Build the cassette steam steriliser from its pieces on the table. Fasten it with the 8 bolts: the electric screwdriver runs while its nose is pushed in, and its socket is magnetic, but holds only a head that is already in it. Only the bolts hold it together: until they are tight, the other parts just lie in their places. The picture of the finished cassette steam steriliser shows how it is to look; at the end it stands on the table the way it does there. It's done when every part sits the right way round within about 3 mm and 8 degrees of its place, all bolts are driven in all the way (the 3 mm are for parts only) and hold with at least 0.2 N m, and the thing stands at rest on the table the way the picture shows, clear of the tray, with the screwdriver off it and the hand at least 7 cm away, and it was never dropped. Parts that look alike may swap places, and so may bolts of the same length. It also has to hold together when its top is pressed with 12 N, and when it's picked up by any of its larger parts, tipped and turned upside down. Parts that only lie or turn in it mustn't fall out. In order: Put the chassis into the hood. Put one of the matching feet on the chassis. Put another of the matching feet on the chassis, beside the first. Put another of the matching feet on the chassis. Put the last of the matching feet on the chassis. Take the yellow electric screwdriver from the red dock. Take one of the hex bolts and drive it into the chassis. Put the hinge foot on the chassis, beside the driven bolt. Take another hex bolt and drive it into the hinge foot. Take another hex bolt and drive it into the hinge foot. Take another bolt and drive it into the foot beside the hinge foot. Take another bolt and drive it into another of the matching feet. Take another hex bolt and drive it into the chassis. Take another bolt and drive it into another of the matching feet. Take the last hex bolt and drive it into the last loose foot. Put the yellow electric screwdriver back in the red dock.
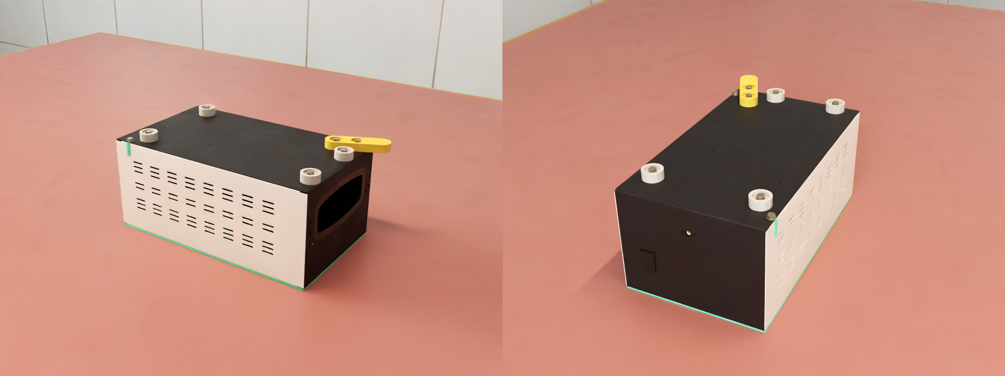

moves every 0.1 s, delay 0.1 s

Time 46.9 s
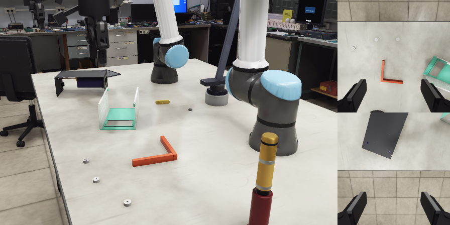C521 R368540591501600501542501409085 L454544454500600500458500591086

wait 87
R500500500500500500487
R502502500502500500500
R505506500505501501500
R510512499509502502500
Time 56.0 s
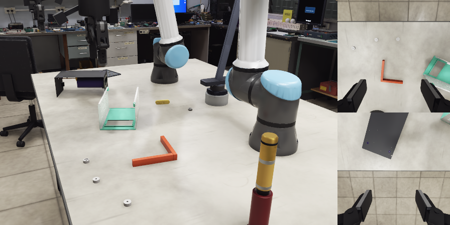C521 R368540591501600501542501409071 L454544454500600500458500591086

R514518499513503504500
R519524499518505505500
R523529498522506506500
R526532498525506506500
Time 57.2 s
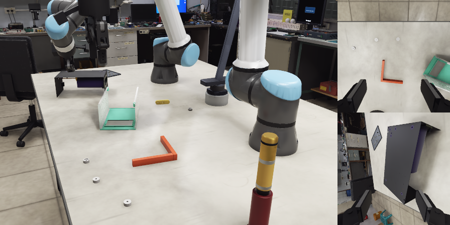C521 R398575589489556582513583445072 L454544454500600500458500591086

R520529501520505504500
R516527505516504503500
R511524508511503502500
R506520508506502501500
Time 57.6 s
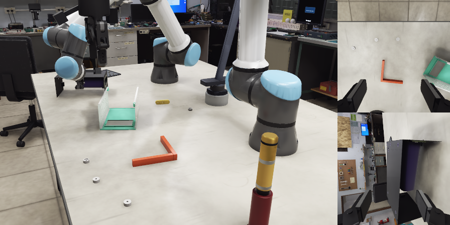C521 R406587589492531595505595469072 L454544454500600500458500591086

R502516508
R500510507
R500507505500500500500
R500504503
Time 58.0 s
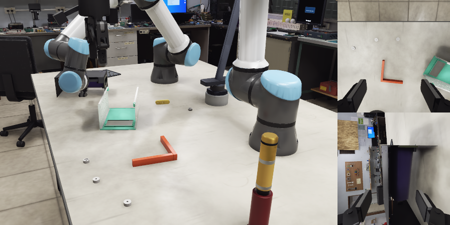C521 R408595593493523597502597477072 L454544454500600500458500591086

hold
hold
hold
hold
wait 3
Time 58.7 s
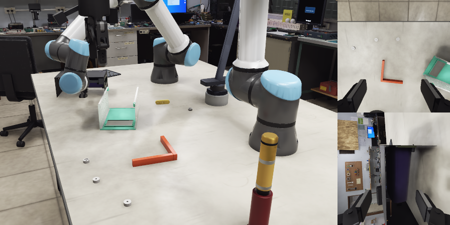C521 R408596594493523597502597477072 L454544454500600500458500591086

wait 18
R500500501
R500500503
R500501505
R500503509
R500503512499501500500
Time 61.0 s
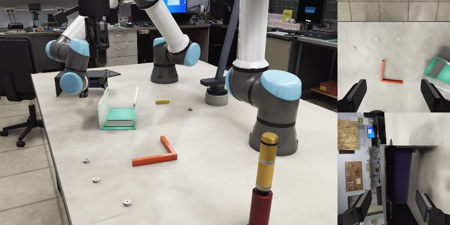C521 R408596595493523597502597477072 L454544454500600500458500591086

R500503513
R500503513
R500504513
R500504513500500501500
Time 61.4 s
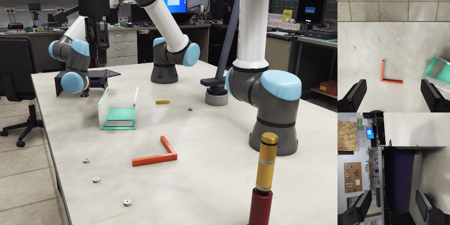C521 R408598601494524597502597476072 L454544454500600500458500591086

R500503513
R499503512
R499502511
R500502510
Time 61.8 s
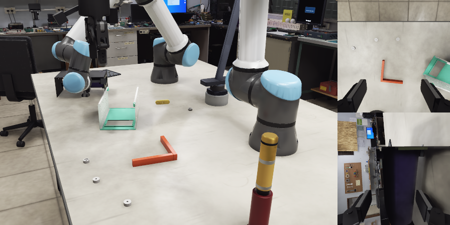C521 R408599606494524597501597476072 L454544454500600500458500591086

R500502507
R500502504
hold
R499500500
